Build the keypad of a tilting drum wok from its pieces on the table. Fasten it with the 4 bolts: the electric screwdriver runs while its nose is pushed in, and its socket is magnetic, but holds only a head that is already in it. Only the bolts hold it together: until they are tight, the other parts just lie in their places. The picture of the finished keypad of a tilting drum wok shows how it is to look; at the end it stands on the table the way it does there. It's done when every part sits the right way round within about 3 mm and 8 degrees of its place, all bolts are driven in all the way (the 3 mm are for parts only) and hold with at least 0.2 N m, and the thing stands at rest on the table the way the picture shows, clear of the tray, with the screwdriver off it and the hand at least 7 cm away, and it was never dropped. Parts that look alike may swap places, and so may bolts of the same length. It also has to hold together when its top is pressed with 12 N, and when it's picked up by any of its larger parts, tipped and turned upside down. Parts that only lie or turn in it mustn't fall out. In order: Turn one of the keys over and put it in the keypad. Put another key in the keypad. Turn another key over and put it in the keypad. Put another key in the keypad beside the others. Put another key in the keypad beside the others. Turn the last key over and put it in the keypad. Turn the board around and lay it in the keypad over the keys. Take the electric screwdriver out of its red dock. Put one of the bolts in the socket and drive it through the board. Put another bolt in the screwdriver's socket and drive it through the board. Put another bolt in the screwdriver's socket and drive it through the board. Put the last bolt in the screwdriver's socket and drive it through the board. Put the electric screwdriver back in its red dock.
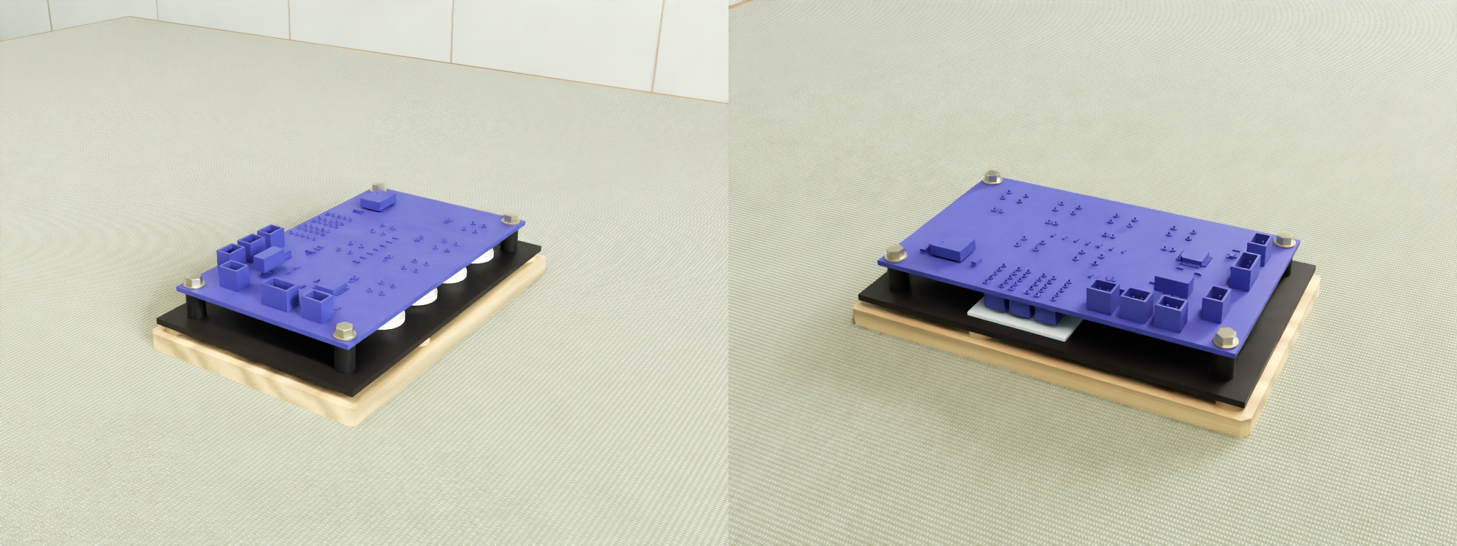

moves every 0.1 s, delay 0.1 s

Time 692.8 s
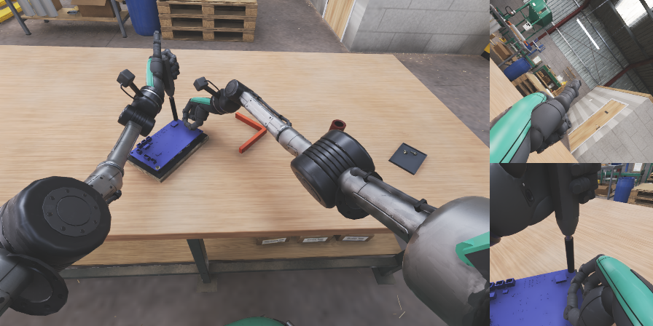C550 R458620385446579471453500588000t517542606i520551607m507545563r490543556l478542551e535569305 L461573402578485561563519424000t567406580i522459577m505463573r489465571l471455575e447564276 E482542

R500500500
hold
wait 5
R500500501 L499504500
R499501502 L499502500
R498502503 L500500500498499498500
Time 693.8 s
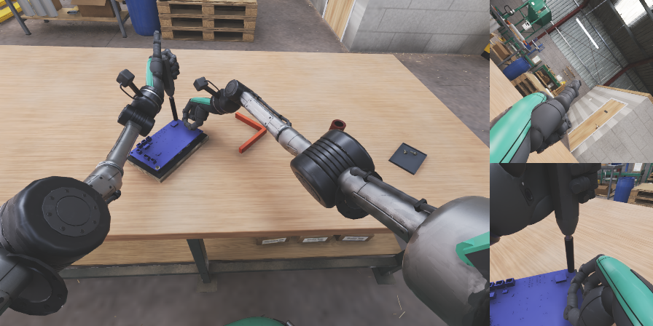C550 R458620385446579471453500588000t517542606i520551607m507545563r490543556l478542551e535569305 L461573402578485561562519424000t567406580i522459577m505463573r489465571l471455575e447564275 E482542

R498503503 L500498501
R498503502 L501498501
R498503501 Le499504498
R499502500
R499503499e489485503
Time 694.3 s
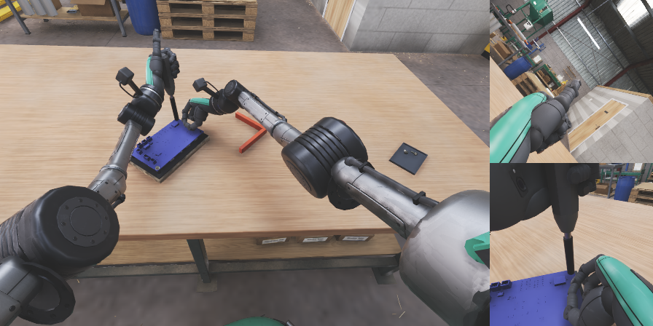C550 R457622386446579471453500588000t517542606i520551607m507545563r490543556l478542551e530563306 L461572401578484561563517424000t567405580i522459577m505463573r489465570l471455575e449567274 E482542

R500502499
R500502498
hold
hold
hold
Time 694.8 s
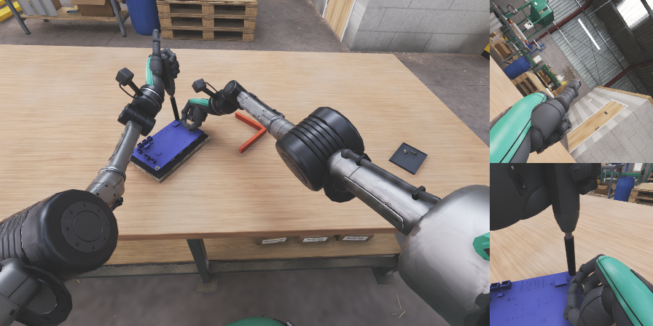C550 R456622386446579471453500588000t517542606i520551607m507545563r490543556l478542551e528560307 L461572401577483561563517424000t567405580i522459577m505464573r489465570l471455575e449567274 E482542

hold
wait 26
L500499501
L500497501
L500496501
R501502498 L500495501
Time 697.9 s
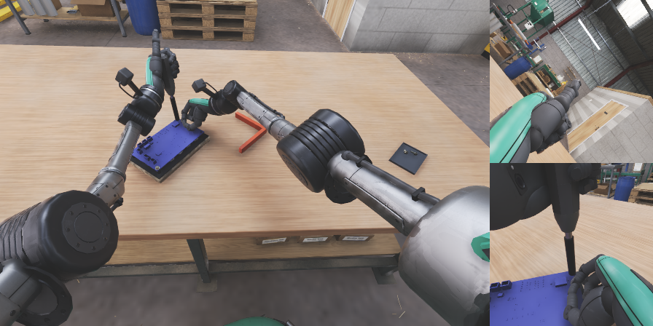C550 R456622386446579471453500588000t517542606i520551607m507545563r490543556l478542551e529561306 L461572401577483561563517424000t567405580i522459577m505464573r489465570l471455575e449567273 E482542

L499498501m500499495
hold
hold
hold
hold
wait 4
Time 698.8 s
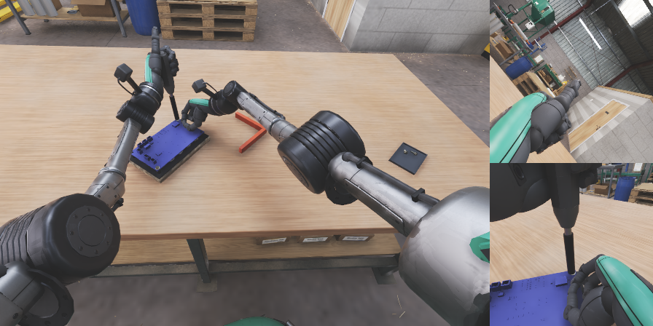C550 R456622386446579471453500588000t517542606i520551607m507545563r490543556l478542551e529562307 L461571402577484561563516424000t567405580i522459577m505464572r489465570l471456575e449568273 E482542

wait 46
R500501499t503517488i503484489 L500498500
R500500500t503518487i503484488 L500496500
R502495501t504518487 L500492501e496503498
R504488500 L499485501
R510482499 L499481500e494507496
R519478498500501500500e530522496 L502481499
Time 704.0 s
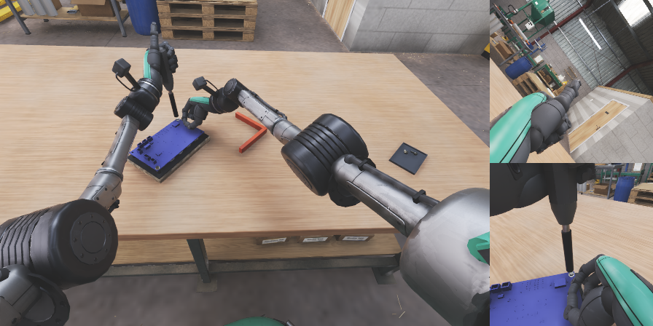C550 R457620387446579471453500588000t517542606i520551607m507545563r490543556l478542551e532564306 L461567402577484561563516424000t567405580i522459577m505464572r489465570l471456575e448570272 E482542

R530478502499503498500t503516489i503485490m500500501r500500501l500500501 L503485499e494504497
R539482507499504496500t502509494i501493495m500499505r500499502l500500503 L501491499
R545488511498506494500t501498499i499503499m500499509r500499505l501498507
R549493513498507493500t501494500i499506500m500501508r500498505l501498504
R551495513498508493500m500500506l500499503
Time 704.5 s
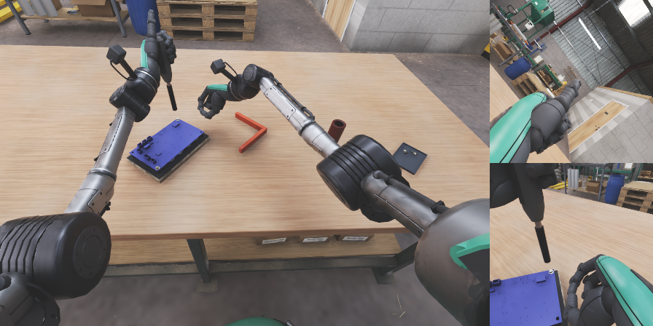C550 R473611390449582473459504591000t517542606i521552607m507544567r490542558l478541554e548572306 L461562402577484561563516424000t567405580i522459577m505464572r489465570l471456575e446572271 E482542

R552495513498509492500t500495501i499505501m500499504r500500502l500500502
R553495511498509492500t500497501r500500502
R553495508498509492500r500500502
R554497504499509492500r500500502l500500501
R555499498499510492500t500499500r500500502
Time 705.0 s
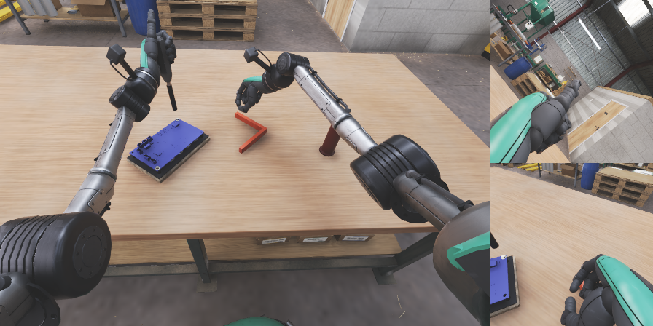C550 R501609396456587478475511596001t518535607i519559608m507543574r490541563l478540558e562571305 L461562402577484561563516424000t567405580i522459577m505464572r489465570l471456575e446572271 E482542

R556500496499510492500
R555500497499510492500r500499501l501499501e533497490
R554500499500510492500r500499501
R555500500499510492500
R555499501499510493500
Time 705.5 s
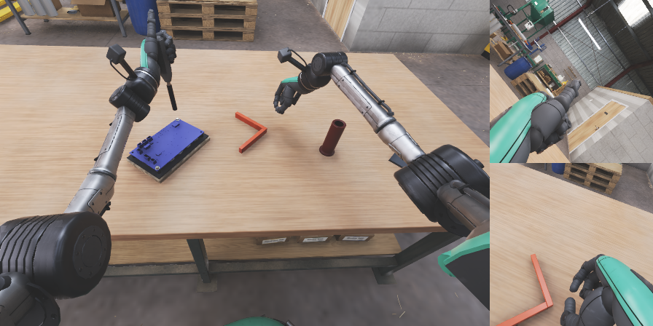C550 R530609396466593485495514599002t518534607i519559608m507543574r490540565l479539559e580571300 L461562402577484561563516424000t567405580i522459577m505464572r489465570l471456575e446572271 E482542

R555499500500510493500
R555501497500510492500
R554503493501510493500
R553504491501510493500
R554505490501511493500
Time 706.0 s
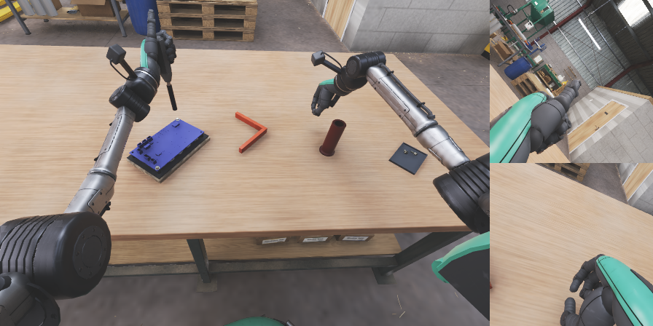C550 R560610395476597490516514598002t518534607i519559608m507543574r490540566l479539559e592568294 L461562402577484561563516424000t567405580i522459577m505464572r489465570l471456575e446572271 E482542

R554504490501511494500
R553503489502511494500
R552502490502510493500e521487485
R553501492502510493500
R554502490501511494500
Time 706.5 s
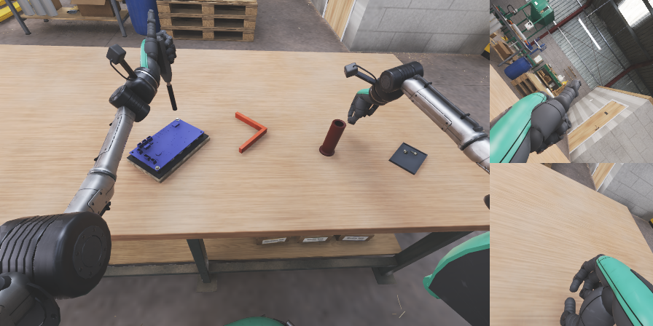C550 R588612391486599497536508593002t518534607i519559608m507543574r490540566l479539559e604564285 L461562402577484561563516424000t567405580i522459577m505464572r489465570l471456575e446572271 E482542

R553504487502511494500
R552506483502510494500
R551508480503510494500
R550509478503510495500
R549509476503510495500
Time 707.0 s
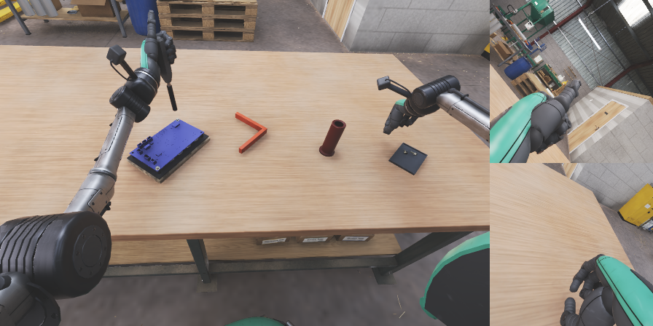C550 R617616384497600503553500585002t518534607i519559608m507543574r490540566l479539559e613557277 L461562402577484561563516424000t567405580i522459577m505464572r489465570l471456575e446572271 E482542

R545509477503510495500
R539510480502509496500e509475493
R531512484502507497500
R521515489501504497500 L500499500
R511515492500502498500
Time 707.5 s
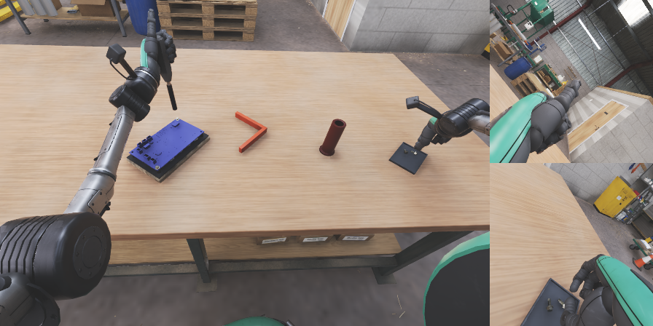C550 R639621374505600507566491575002t518534607i519559608m507543574r490540566l479539559e619545271 L461562402577484561563516424000t567405580i522459577m505464572r489465570l471456575e446572271 E482542

R504512496
R500507498
hold
R499500500
R500500500
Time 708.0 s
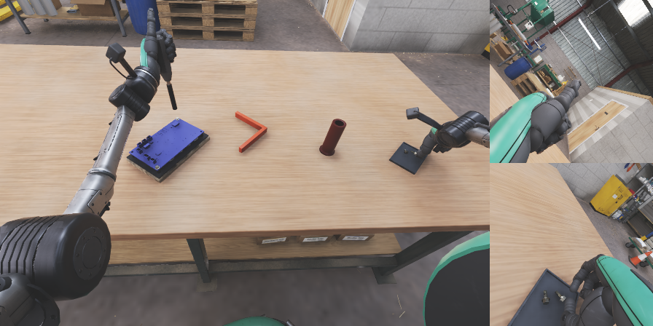C550 R642626372507600507567490574002t518534607i519559608m507543574r490540566l479539559e619548270 L461561402577484561563516424000t567405580i522459577m505464572r489465570l471456575e446572271 E482542

hold
hold
hold
L500499500
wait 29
R498500502
R496502504
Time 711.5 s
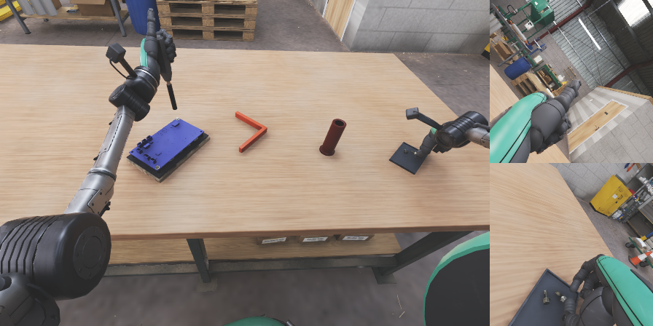C550 R642626372507600507567490574002t518534607i519559608m507543574r490540566l479539559e619548270 L461561402577484561563516424000t567405580i522459577m505464572r489465570l471456575e446572271 E482542

R495504505
R495506505501499500500
R496507503
R498507500
R499505499
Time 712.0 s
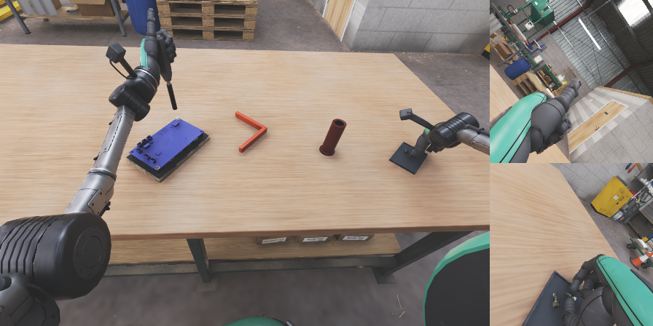C550 R640629374507599508566490574002t518534607i519559608m507543574r490540566l479539559e617554271 L461561402577484561563516424000t567405580i522459577m505464572r489465570l471456575e446572271 E482542

R500505499
Ri499502501
Ri499502502
Ri499503503
hold
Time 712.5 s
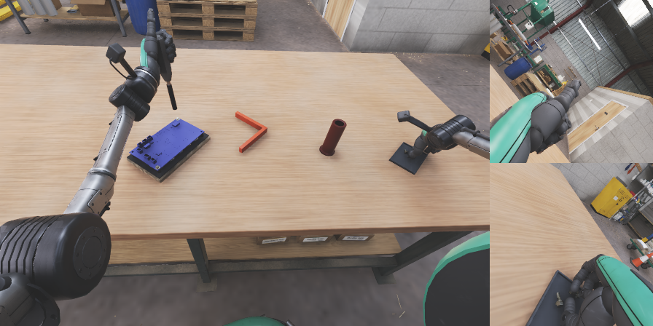C550 R639630374507599509566489574001t518534607i519558606m507543574r490540566l479539559e617555272 L461561402577484561563516424000t567405580i522459577m505464572r489465570l471456575e446572271 E482542

hold
Ri499503504
Ri499504504
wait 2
Ri499505504
Ri498505504
R501503498t500502500i499502503
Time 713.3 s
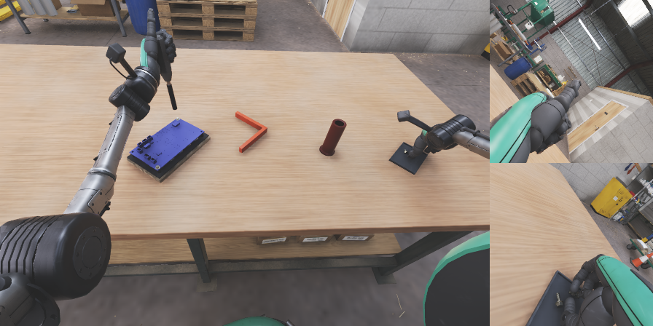C550 R639630375507599509566489574001t518534607i518559607m507543574r490540566l479539559e617555272 L461561402577484561563516424000t567405580i522459577m505464572r489465570l471456575e446572271 E482542

Rt500502499i500499500m500500499
Rt501505497i501496498m500500497r500500498l500501498
Rt500507496i501493497r500500497l500500497
Rt501507497i501494498m500500497r500500497
Rt501509496i501493497m500500497r500500497l501500498
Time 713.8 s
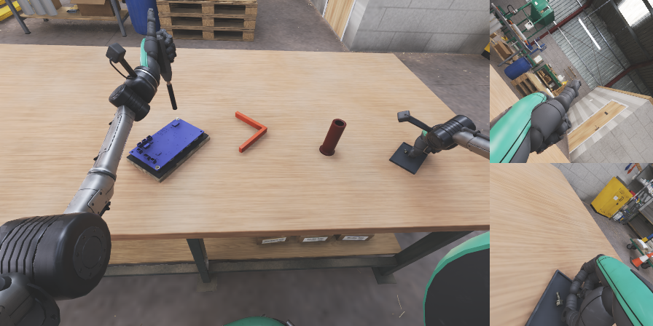C550 R639630374507599508566489574000t518540604i519554605m507543572r490540564l479539557e617555271 L461561402577484561563516424000t567405580i522459577m505464572r489465570l471456575e446572271 E482542

Rt501510495i501492496m500500497r500500497l501501498
Rt501511495i502491496m500500497l501501498
Rt501511494i501490495m500500497r500500497l500500498
Rm500500497l500500498
R501502499t503512493i502489494m500500497r500501497l500500498
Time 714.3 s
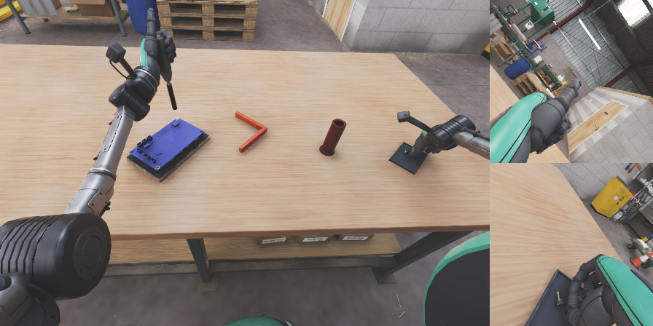C550 R639630374507599508566489574000t517542604i520552605m507543567r490540560l479540554e617555271 L461561402577484561563516424000t567405580i522459577m505464572r489465570l471456575e446572271 E482542

Rm500500497l500501498
Rm500501498r500501498
Rr500501498l500501499
Rm500501499l500501499
Rm500501499r499501499
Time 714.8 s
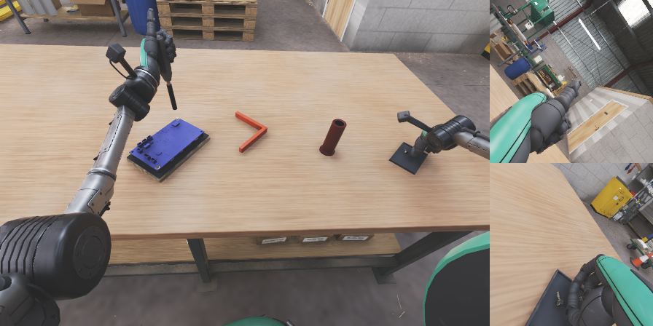C550 R639630374507599509566489574000t517542604i519552606m507544564r490541557l479541552e617555271 L461561402577484561563516424000t567405580i522459577m505464572r489465570l471456575e446572271 E482542

Rr499502499
hold
Ri502489494
Re494521494
hold
Rt503513492i502488493
hold
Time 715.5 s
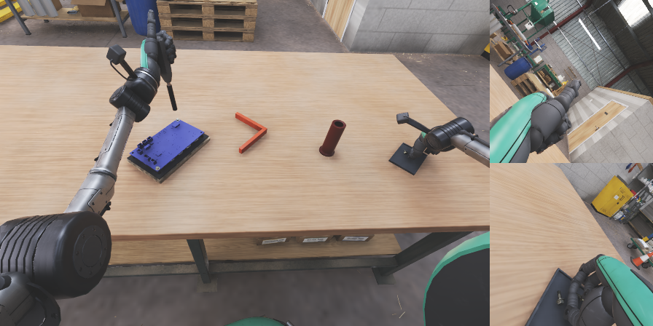C550 R639631374506599508566490574000t517542605i520552606m507545563r490543556l478542551e615561270 L461562402577484561563516424000t567405580i522459577m505464572r489465570l471456575e446572271 E482542

R500498500
R500496500t503514492
R500492500i502488492
R500488500
R499487500t503514491
R499489500i502487492
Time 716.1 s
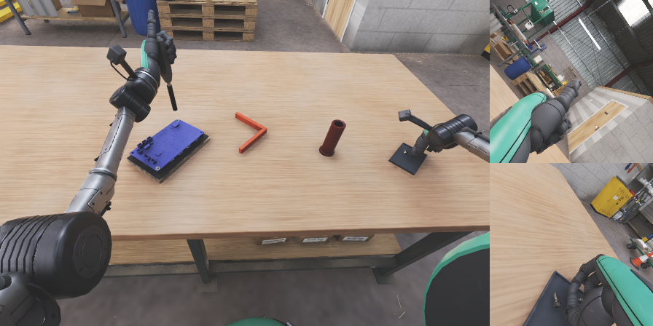C550 R639628374507599508566489574000t517542606i520552607m507545563r490543556l478542551e616559269 L461562402577484561563516424000t567405580i522459577m505464572r489465570l471456575e446572271 E482542

R500492500
R500496499
R500498499
hold
hold
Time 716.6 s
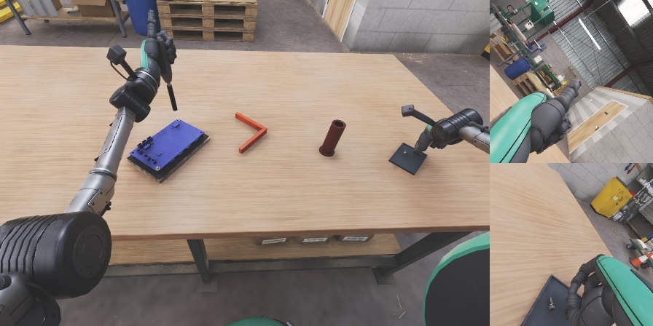C550 R639625374507599508566490574000t517542606i520551607m507545563r490543556l478542551e617557269 L461562402577484561563516424000t567405580i522459577m505464572r489465570l471456575e446572271 E482542

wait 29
R501498498
R502496494
R503492488t502509494i501492495m500499503r500498502l500499501
R503489482t501500499i500500499m500499506r500499503l501499503e510483485
R503484479t501494501i499507501m500498509r500499506l501498507e509496477 Le497501500
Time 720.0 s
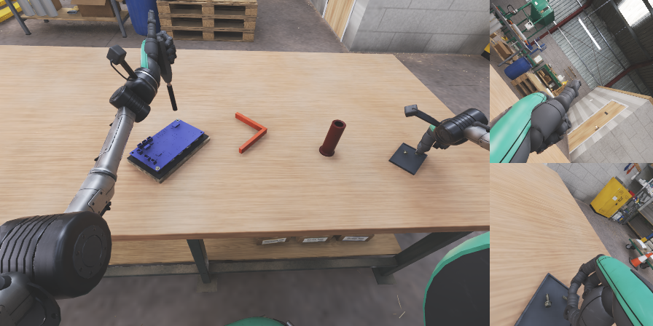C550 R640624372507599508566489574000t517542606i520551607m507545563r490543556l478541551e619553267 L461562402577484561563516424000t567405580i522459577m505464572r489465570l471456575e446572271 E482542

R505482477t500496501i498505501m499499508r500499505l501498507
R506484479t500494501i499506501m499500506
R505487485t500496500i499503500r500500502
R503494491r500500502l500500501
R502498496r500500502
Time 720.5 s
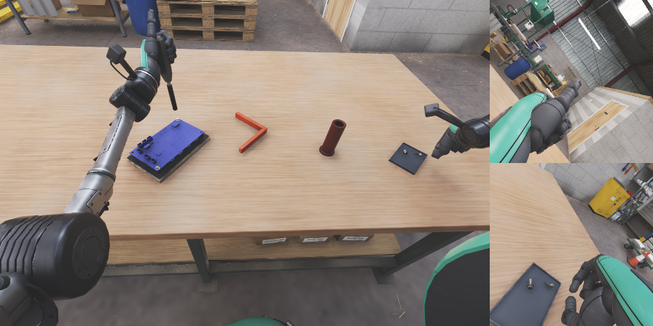C550 R642615362507599509566489574000t517536607i519558608m506543574r490541563l479539559e622555255 L461561402577484561563516424000t567405580i522459577m505464572r489465570l471456575e446572271 E482542

Rr500500502
Rr500500502
R500499499
Rr500499501
hold
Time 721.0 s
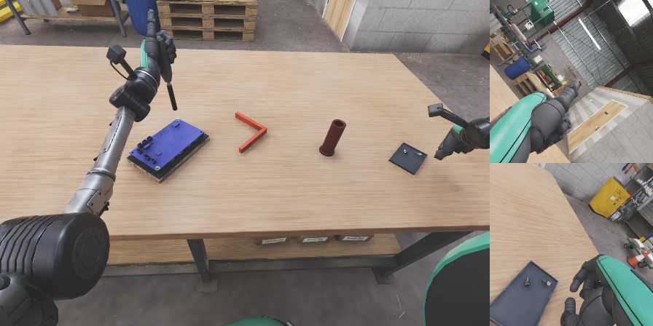C550 R643615361507599508566489574002t517534606i518559608m506543574r490541566l479539559e622556254 L461562402577484561563516424000t567405580i522459577m505464572r489465570l471456575e446572271 E482542

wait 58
R499500499
R497500497
R493500493500499500500
R486501487500498500500
R484502486499497500500
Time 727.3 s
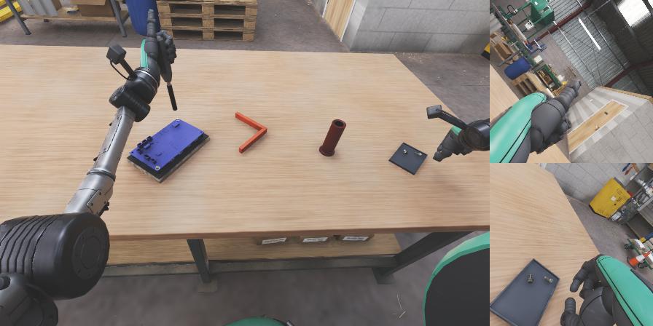C550 R641615359507599508566489575002t518534606i518559608m506543574r490540566l479539559e622557252 L461562402577484561563516424000t567405580i522459577m505464572r489465570l471456575e446572271 E482542

R487505494499495500500
R495508508500493500500
R507512524500493500500e502484526
R515512533500495501500 Lm501499495
R517510530500497500500
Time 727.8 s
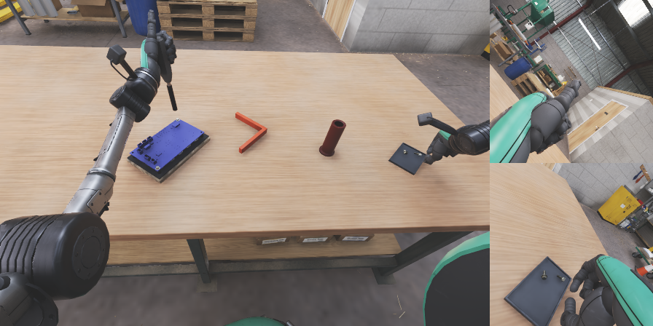C550 R638620363506600508558490581002t518534606i518559608m506543574r490540566l479539559e622556253 L461562402577484561563516424000t567405580i522459577m505464572r489465570l471456575e446572271 E482542

R515510522e496485531
R511510513e495501517 Lm500499495
R506511506
R502508502
hold
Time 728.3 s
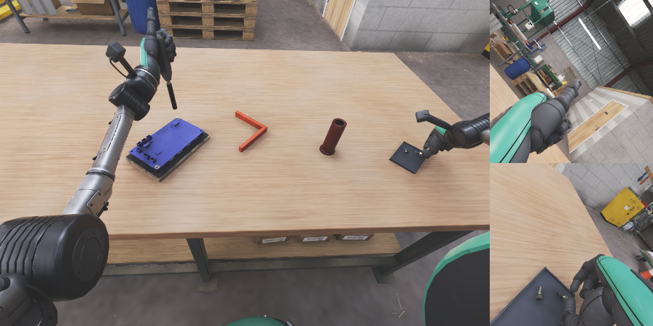C550 R647623370506600508557490582002t518534606i518559608m506543574r490540566l479539559e622549266 L464559402578484561563516424000t567405580i522459577m505464572r489465570l471456574e447570272 E482542

R500501499
hold
hold
hold
R500499500
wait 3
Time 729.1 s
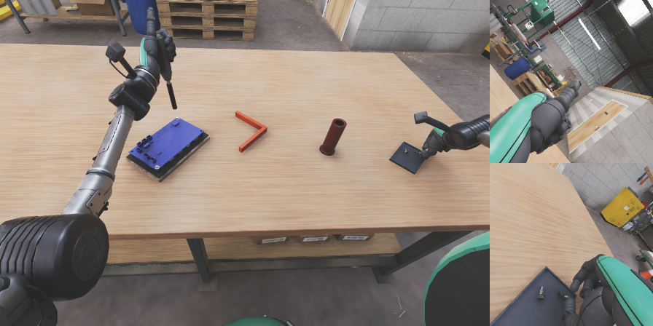C550 R646624370506600508557490581002t518534606i518559608m506543574r490540566l479539559e621550266 L464559402578484561563516424000t567405580i522459577m505464572r489465570l471456574e447570272 E482542

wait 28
R500500501500499500500
R499502502
R498505503500499500500
R496507504500498500500
R497508503
R500507501
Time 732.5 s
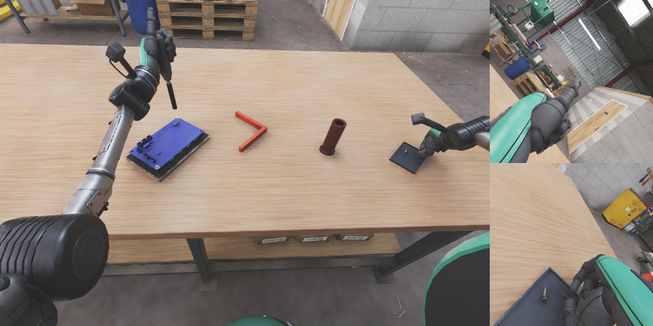C550 R646626372505600508555490583002t518534606i518559608m506543574r490540566l479539559e620552267 L464559402578484561563516424000t567405580i522459577m505464572r489465570l471456574e447570272 E482542

R500506500
hold
R500501500
hold
Ri500501501
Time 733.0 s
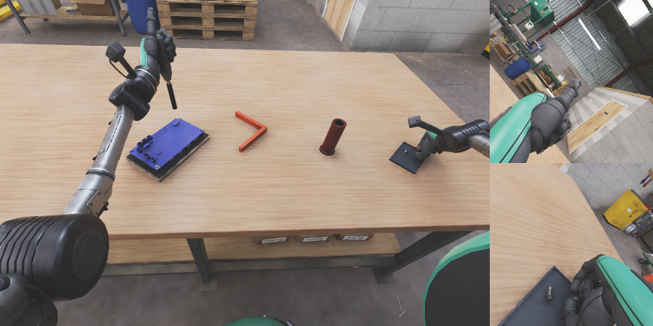C550 R645628373506600508555490583002t518534606i518559607m506543574r490540566l479539559e619555268 L464559402578484561563516424000t567405580i522459577m505464572r489465570l471456574e447570272 E482542

hold
hold
Ri499502501
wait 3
R501502499t500501500i500501501
Rt500502499i500499500
Rt501505498i501496498m500500497r500501498l500501498
R500503499t501508496i501493496r500500497l501500497
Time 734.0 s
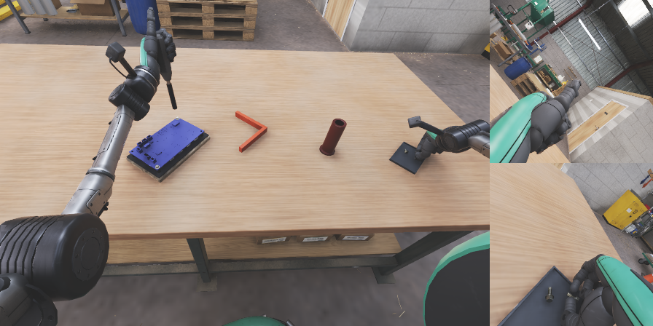C550 R646628373506599508555490583001t518535606i519559607m506543574r490540566l479539559e619555268 L464559402578484561563516424000t567405580i522459577m505464572r489465570l471456574e447570272 E482542

Ri501494497m500500497l501500497
Rt500504498i500496499m500500497r500500497l501500497
Rt500502500i500498500m500500497r500500497
R500502499t500506497i501494497m500500497l500500498
Rt501511494i502490494m500500497r500500497l500500498
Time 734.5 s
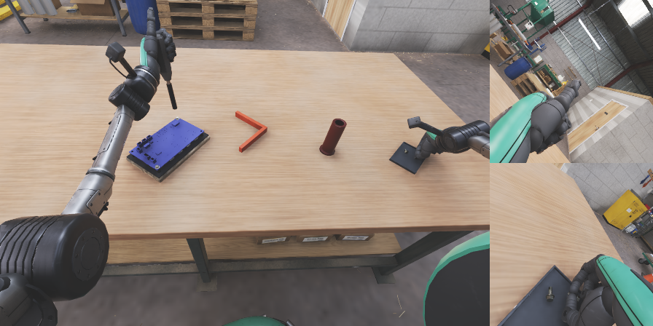C550 R646628373506599508555490583000t518539604i519555606m506543569r490540562l479539555e619555268 L464559402578484561563516424000t567405580i522459577m505464572r489465570l471456574e447570272 E482542

Rm500500497l500500498
R500503499t501512494i502488494m500500497r500501497l500501498
Rt501512493m500500497
Rm500501498r500501498l500501499
R500503499m500501498r500501498l500501499
